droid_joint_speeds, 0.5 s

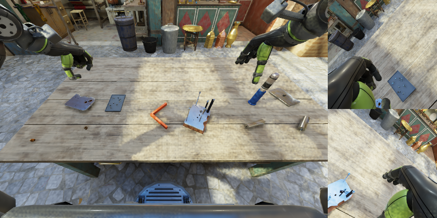R joints 93 62 -55 114 78 -100 46, 454 -280 342, 0 0 -100, 100 0 0, 96, tips 15 -12 123, 21 106 124, 4 106 125, -13 107 122, -28 104 102. L joints 74 61 -40 107 76 -92 23, 487 300 303, 1 0 -100, -97 26 -2, 24, tips 16 -18 107, 17 -70 108, 6 -44 74, -10 -40 66, -21 -39 60. Torso joints 353. Base. Head 0 50. Camera 99 0 557, 64 0 -77, 0 -100 0

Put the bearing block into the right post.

[0.00, 0.00, 0.00, 0.00, 0.00, 0.00, 0.00, 0.00, 0.000, 0.000, 0.000, 0.000, 0.000, 0.000, 0.000, 0.000, 0.000, 0.000, 0.000, 0.000, 0.000, 0.000, 0.000, -0.73, 0.53, 0.10, 0.03, 0.37, 0.79, -0.76, 1.00, 0.002, -0.029, -0.008, 0.004, 0.028, -0.012, 0.000, 0.000, -0.007, 0.000, 0.000, -0.009, 0.000, -0.001, -0.007, 0.000, 0.000, 0.000, 0.000, 0.00, 0.00]
